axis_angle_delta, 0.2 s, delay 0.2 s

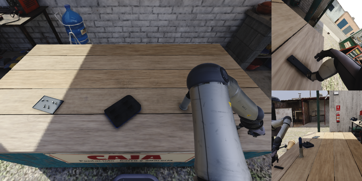R 345 -521 48, 11 -3 -99, -27 -96 0, 48, tips 13 10 104, 20 71 105, 5 71 105, -8 34 55. Base. Head 0 50. Camera 129 0 605, 64 0 -77, 0 -100 0

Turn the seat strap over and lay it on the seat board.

position: 1.1 -0.6 1.1; rotation: 0.27 0.96 -0.01 5.8; gripper: 3.7; thumb: 0.0 0.6 0.1; index: 0.1 -0.8 0.0; middle: 0.0 -0.7 0.0; ring: 0.0 0.0 0.0
base: 0.0 0.0 0.0
